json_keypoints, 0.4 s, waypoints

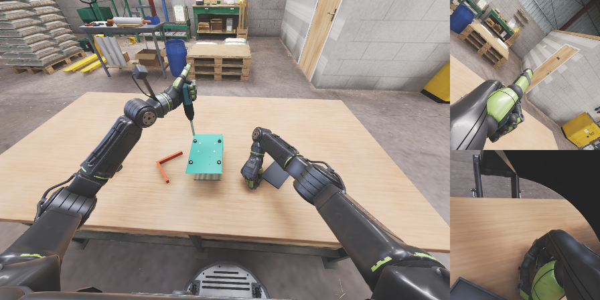R 461 -124 756, -22 -25 -94, -76 65 0, 0, tips 18 39 106, 20 51 108, 6 44 67, -10 40 59, -21 40 54. L 623 93 1123, 30 -95 -7, -95 -30 -1, 0, tips 65 -96 79, 23 -33 66, 5 -32 69, -11 -30 69, -29 -45 78. Base. Head 2 47. Camera 104 4 1368, 68 2 -73, 3 -100 0
{"right": {"points": [487.1, -93.5, 868.7, 468.6, -130.5, 755.6, 453.5, -117.5, 755.6], "thumb": [17.9, 38.8, 106.0], "index": [19.7, 51.5, 107.9], "middle": [6.4, 43.8, 66.7], "ring": [-9.9, 39.8, 59.4], "little": [-21.3, 40.0, 54.0]}, "left": {"points": [586.8, 206.9, 1131.4, 613.8, 89.9, 1123.3, 632.9, 96.0, 1123.5], "thumb": [64.9, -95.8, 79.5], "index": [22.5, -33.3, 66.4], "middle": [5.3, -31.7, 69.1], "ring": [-10.8, -30.3, 68.7], "little": [-28.5, -45.4, 78.0]}, "base": [0.0, 0.0, 0.000], "head": [0.034, 0.819]}

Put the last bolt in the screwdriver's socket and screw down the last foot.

{"right": {"points": [486.0, -94.4, 871.7, 467.2, -132.1, 758.8, 452.0, -119.0, 758.8], "thumb": [17.9, 42.1, 104.4], "index": [20.2, 47.9, 105.2], "middle": [6.4, 44.8, 65.3], "ring": [-9.9, 42.0, 57.6], "little": [-21.2, 40.6, 52.4]}, "left": {"points": [586.4, 207.1, 1132.9, 613.4, 90.1, 1123.8, 632.5, 96.2, 1124.0], "thumb": [64.7, -95.9, 79.4], "index": [22.4, -36.6, 60.9], "middle": [5.3, -36.2, 61.6], "ring": [-11.0, -32.9, 62.5], "little": [-28.6, -45.0, 76.1]}, "base": [0.0, 0.1, 0.000], "head": [0.035, 0.820]}
